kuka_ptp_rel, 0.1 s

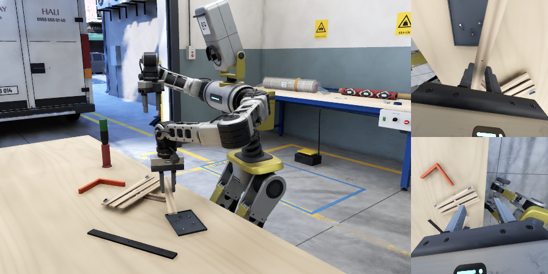R joints 109 49 -79 120 114 -105 135, 336 -173 1070, 1 0 -100, -86 -50 0, 64. L joints 81 51 -94 118 80 -83 -33, 375 185 844, 0 0 -100, 98 -19 0, 26. Torso joints 370. Base. Camera 666 1271 1306, -36 -90 -24, -93 37 -1

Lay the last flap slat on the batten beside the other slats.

R: PTP_REL {A1 -0.03, A2 0.03, A3 -0.01, A4 0.06, A5 -0.03, A6 0.04, A7 0.02}
L: PTP_REL {A1 0.29, A2 -4.69, A3 -0.43, A4 -1.65, A5 0.06, A6 -0.22, A7 -3.15}
L: GRIP(16.3)
